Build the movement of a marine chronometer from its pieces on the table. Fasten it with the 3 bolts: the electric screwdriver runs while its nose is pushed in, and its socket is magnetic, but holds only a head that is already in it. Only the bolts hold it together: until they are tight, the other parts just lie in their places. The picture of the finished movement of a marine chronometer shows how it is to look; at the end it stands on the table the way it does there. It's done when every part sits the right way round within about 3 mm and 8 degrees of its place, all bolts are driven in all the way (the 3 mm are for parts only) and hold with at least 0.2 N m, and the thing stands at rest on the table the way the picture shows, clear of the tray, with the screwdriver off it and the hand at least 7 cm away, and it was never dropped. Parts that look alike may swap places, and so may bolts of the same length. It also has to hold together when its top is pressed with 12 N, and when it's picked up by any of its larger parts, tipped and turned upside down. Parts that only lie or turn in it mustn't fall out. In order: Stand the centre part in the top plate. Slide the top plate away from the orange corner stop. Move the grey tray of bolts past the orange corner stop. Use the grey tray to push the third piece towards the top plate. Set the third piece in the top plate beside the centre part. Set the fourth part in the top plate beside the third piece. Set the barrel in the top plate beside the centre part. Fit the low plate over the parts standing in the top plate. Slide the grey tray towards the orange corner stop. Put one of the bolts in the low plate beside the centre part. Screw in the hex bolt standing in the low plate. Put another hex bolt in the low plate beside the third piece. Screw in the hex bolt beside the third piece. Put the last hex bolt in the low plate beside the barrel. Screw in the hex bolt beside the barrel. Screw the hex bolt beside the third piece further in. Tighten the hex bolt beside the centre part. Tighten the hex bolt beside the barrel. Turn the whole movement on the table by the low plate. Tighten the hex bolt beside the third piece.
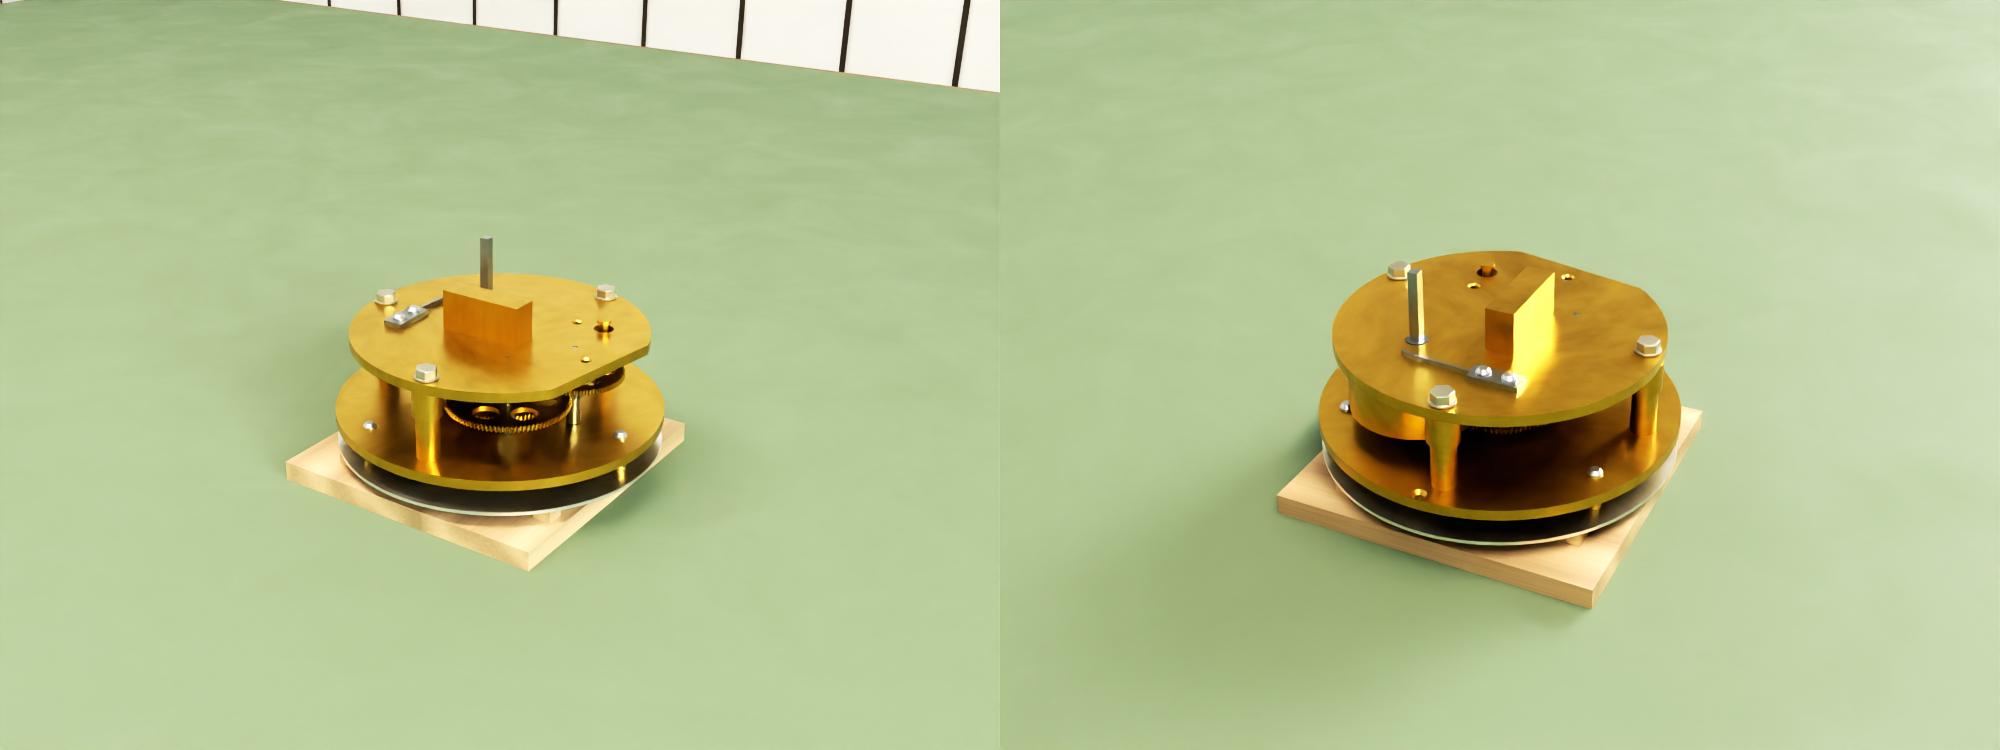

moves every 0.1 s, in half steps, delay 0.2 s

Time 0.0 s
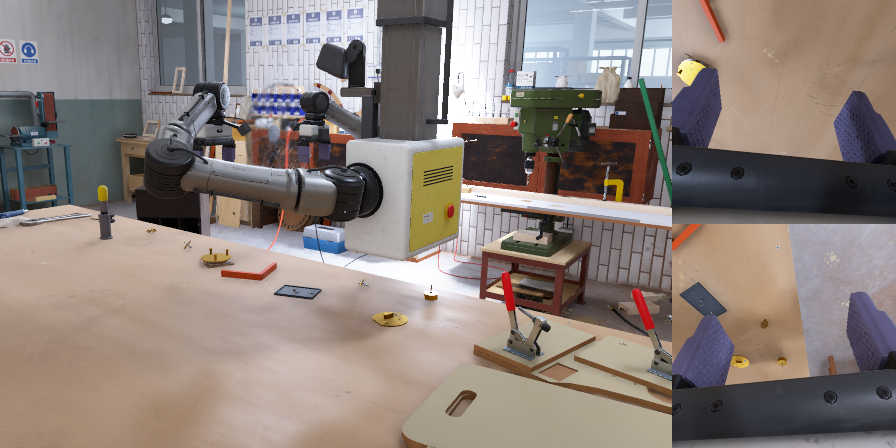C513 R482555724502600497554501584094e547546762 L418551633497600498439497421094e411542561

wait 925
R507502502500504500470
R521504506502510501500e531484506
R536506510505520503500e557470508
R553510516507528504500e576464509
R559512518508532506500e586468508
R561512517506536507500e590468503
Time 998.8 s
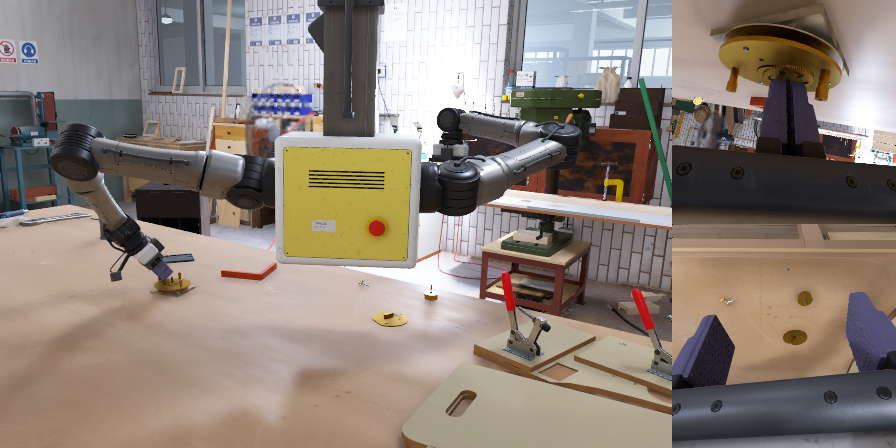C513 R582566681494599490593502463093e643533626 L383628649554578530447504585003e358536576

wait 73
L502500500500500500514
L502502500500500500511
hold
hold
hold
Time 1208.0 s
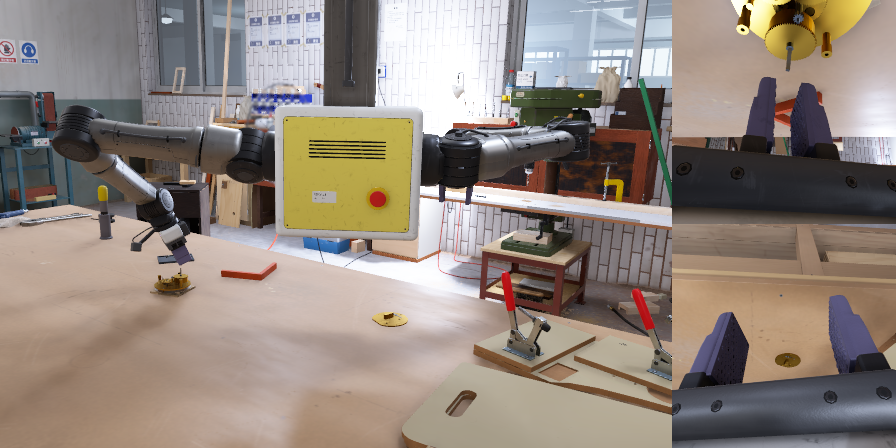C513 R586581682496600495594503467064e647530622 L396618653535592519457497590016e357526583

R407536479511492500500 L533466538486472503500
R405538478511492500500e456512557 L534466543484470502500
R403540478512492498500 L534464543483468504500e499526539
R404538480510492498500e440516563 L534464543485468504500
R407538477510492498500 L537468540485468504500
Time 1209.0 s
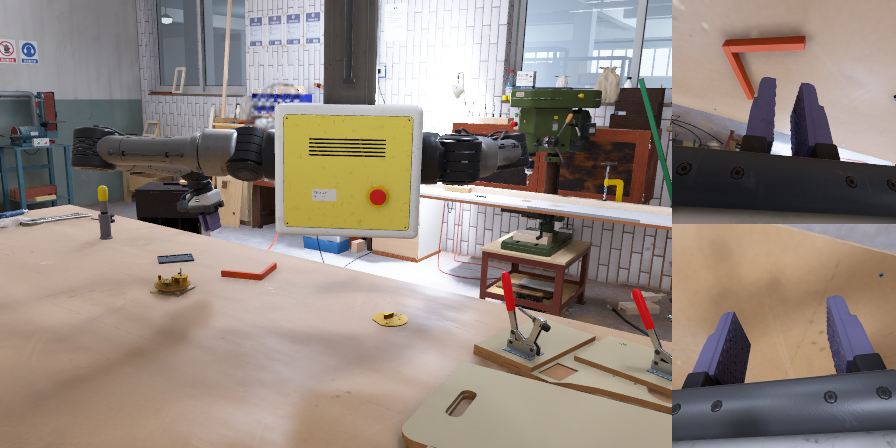C513 R535602670499599514598503482064e619540652 L412600674519598509417511554016e357537601

R406536477510492498500 L538466543488468508500
R407536477510492498500 L536468542488468508500
R407532479511492496500e392528527 L537466540490466509500e527518568
R406534481511492496500 L536466542490466509500
R404536480511492496500 L538464543490468509500
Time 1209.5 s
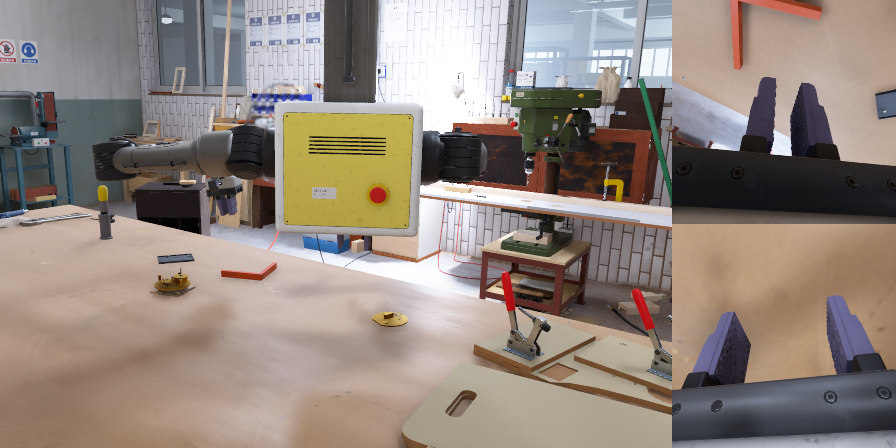C513 R510611664501597524599502490064e592548663 L421591685511599502404510525016e362545618

R407536479511492496500e392528503 L538466543490468509500
R414536478510492498500 L538468543492468509500
R427528482510494498500 L536468542493468510500
R445520485507494499500 L535468539494468508500
R471510492 L528472532495474507500
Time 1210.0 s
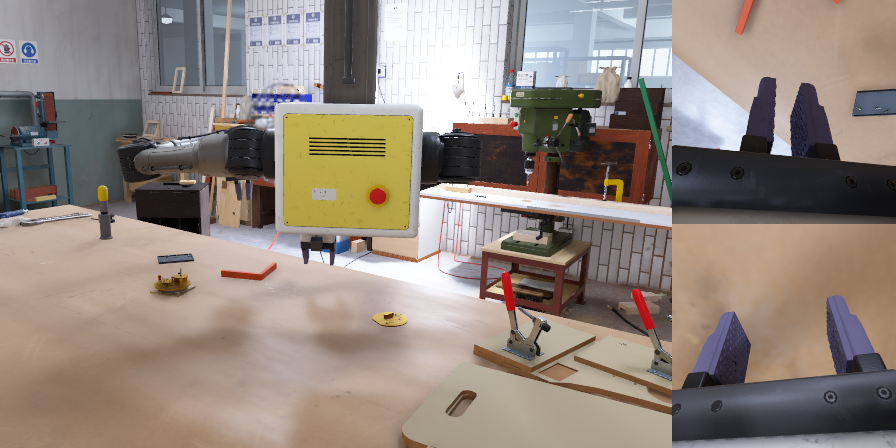C513 R486621659503594533600498496064e563556666 L430582696503600496400503494016e372548637

L521480522495482507500
R500500500500500500500 L512490512498490504500
hold
hold
L498500499500500500500
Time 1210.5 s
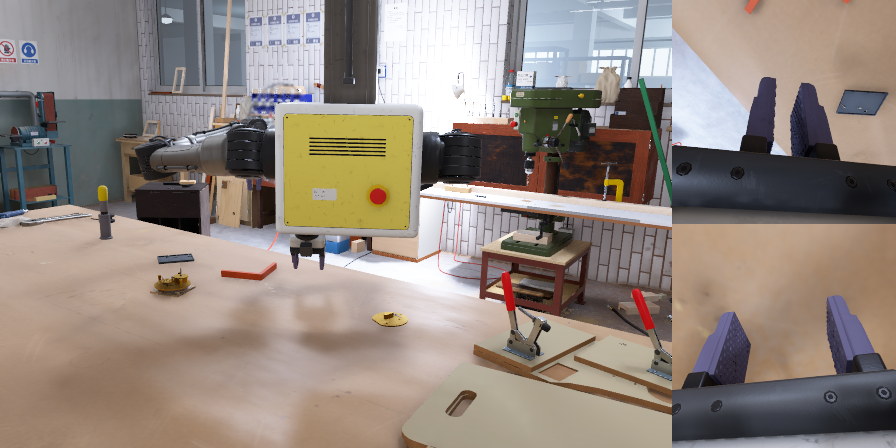C513 R480623657503593536600498498064e555559664 L436577701499600492403497477016e380547648

hold
hold
hold
hold
hold
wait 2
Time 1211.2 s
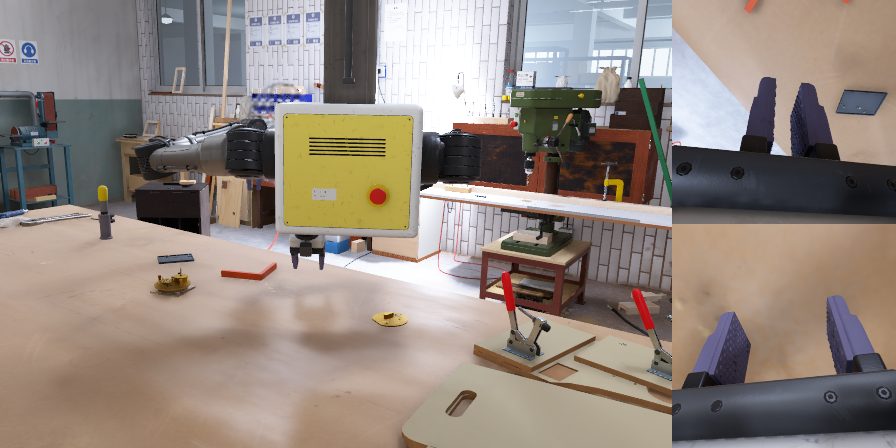C513 R480623657503593536600498498064e555559664 L435577701499600492403497477016e380547648

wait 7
B501499503
B501499508
B502498514
B503498519
B505497524
B506496529
B507495533
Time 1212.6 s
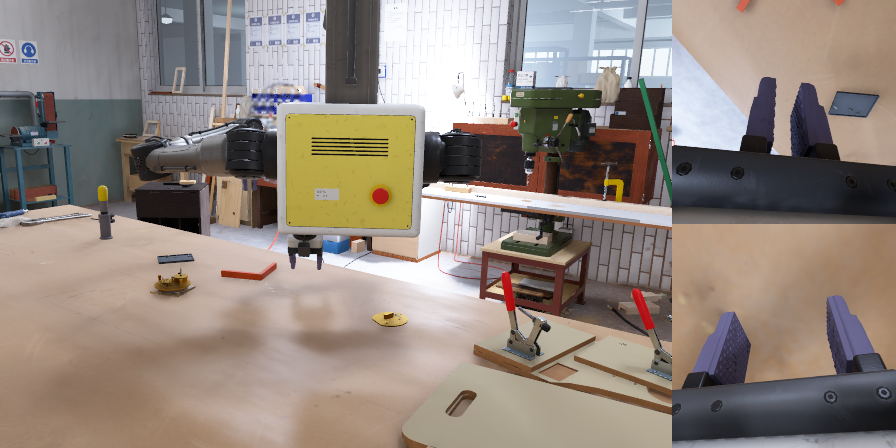C513 R478623657501593536600498502064e552559667 L432577699499600492404497473016e378547644

B508494538
B509493542
B511492547
B512490552
B513488556
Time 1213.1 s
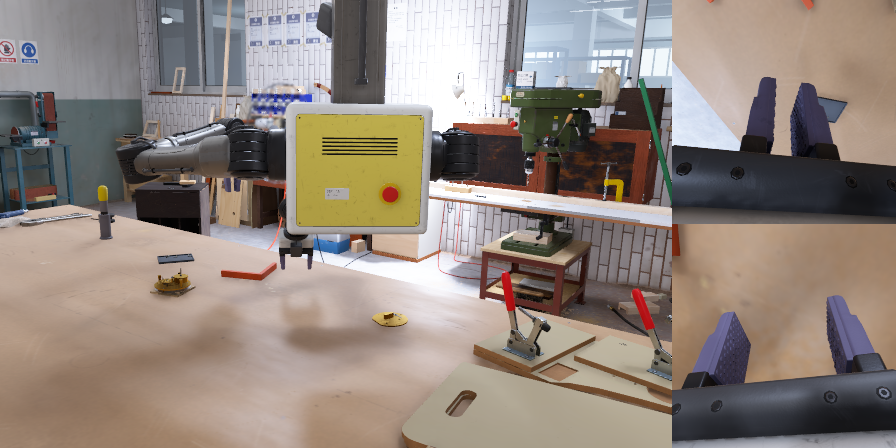C513 R470623656497593536599498515064e543559675 L419577692500600492408497461016e373547630

B514486559
B515484563
B515481566
B516478569
B517476573
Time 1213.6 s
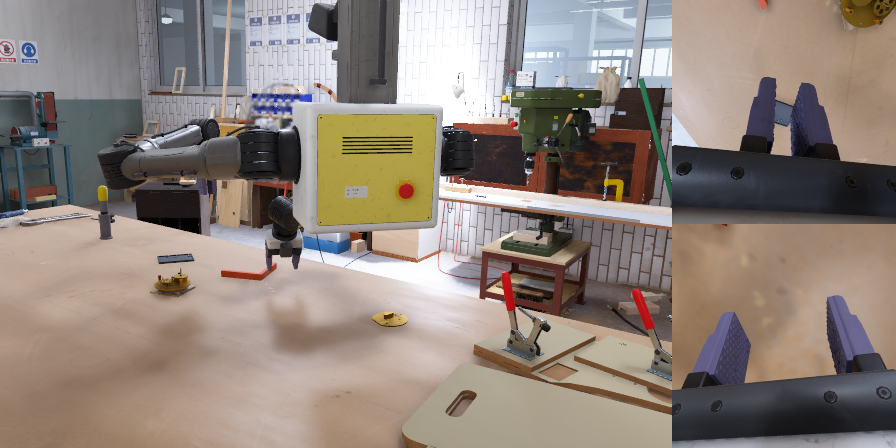C513 R461623654490593534594498533064e526559688 L403577680501600493417497445016e370547608

B517473576
B515470578
B515467580
B514464582
B512462584
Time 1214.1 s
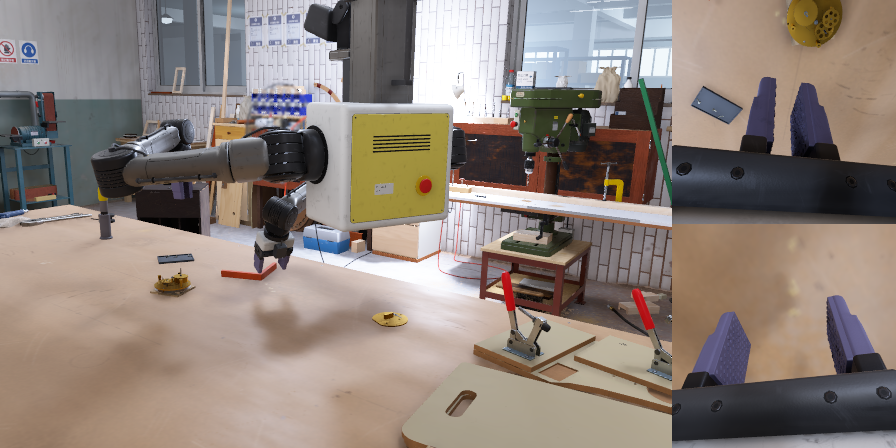C513 R452622648481593530581498559064e508559699 L390576656503600493437497423016e378547580

B511460586
B508458587
B505456588
B503455589
B500455589
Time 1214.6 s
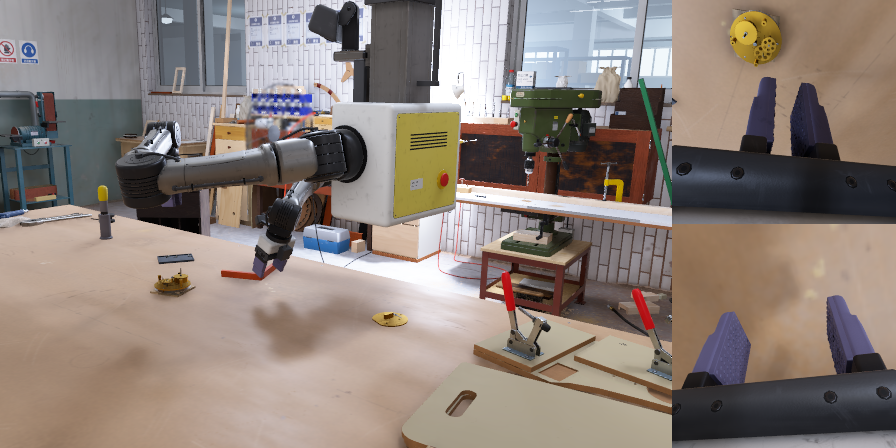C513 R452622640472593523559498581064e490559705 L391576628505600495464497407016e403547552

B496455588
B494455588
B491456588
B488458588
B486461587
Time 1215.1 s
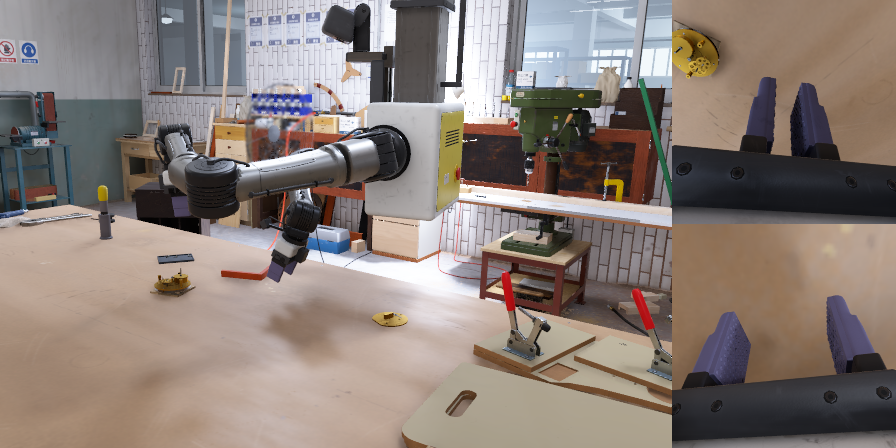C513 R461622630467593514532498595064e477559703 L406576601507600496492497400016e445547530

B485463585
B483465583
B481468580
B480471579
B481475576
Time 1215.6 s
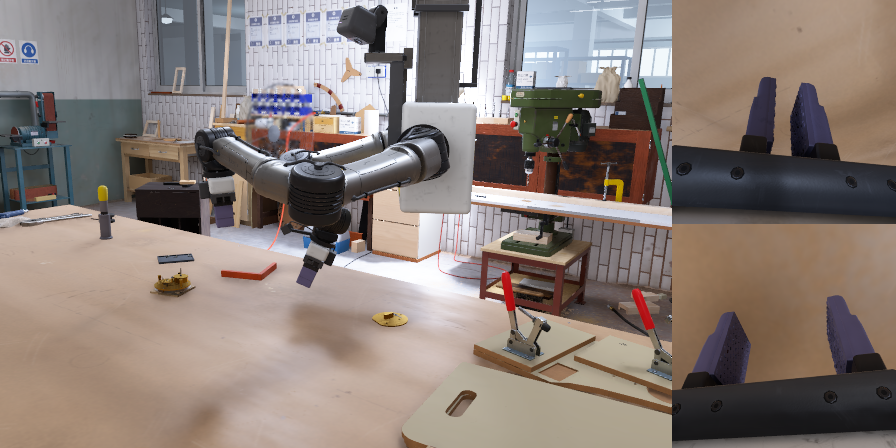C513 R480623619464593502501498600064e471559693 L436577574507600499524497403016e495547518

B481477574
B481480570
B481483568
B483485564
B484487561
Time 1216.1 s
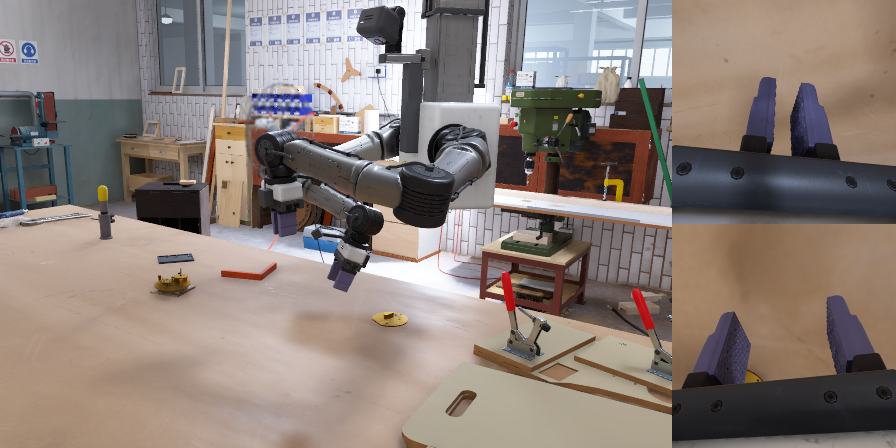C513 R501622610465593492473498596064e473559678 L472576554507600501550497414016e544547517

B485490556
B486492552
B488493548
B490494544
B491496539
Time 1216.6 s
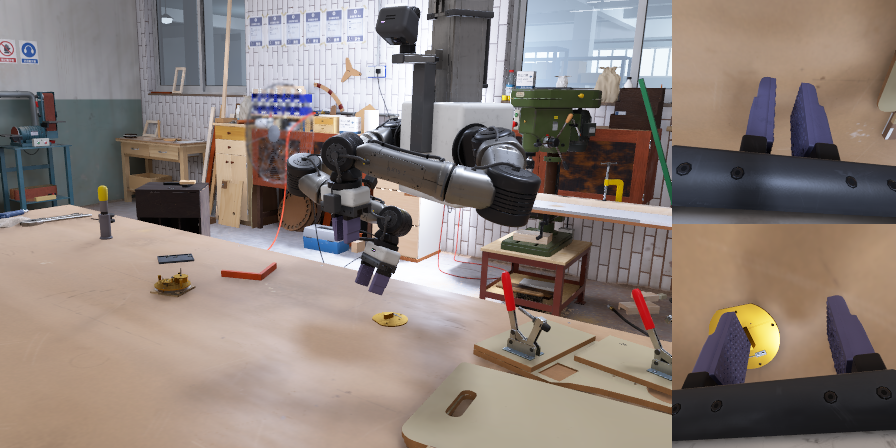C513 R524623603468593484450498587064e479559663 L509577542507600503570497429016e583547521

B492497534
B493497530
B494498525
B496499520
B497499515
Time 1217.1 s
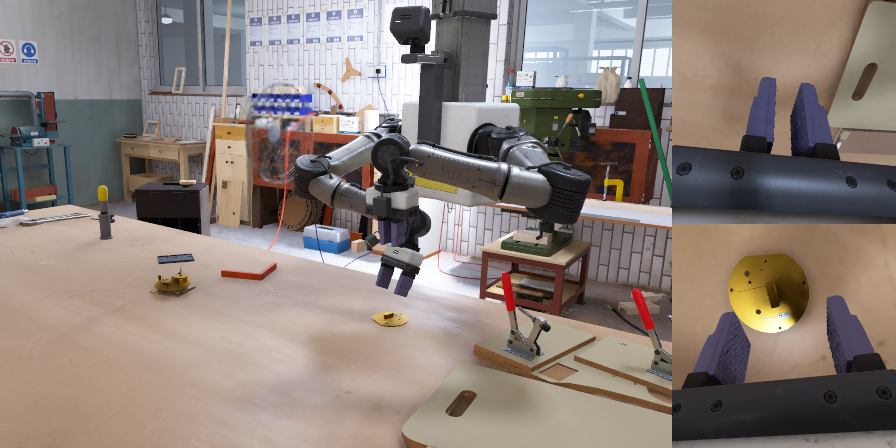C513 R537623599471593480438498579064e484559653 L531577536507600504579497439016e607547527

B498499510
hold
hold
hold
hold
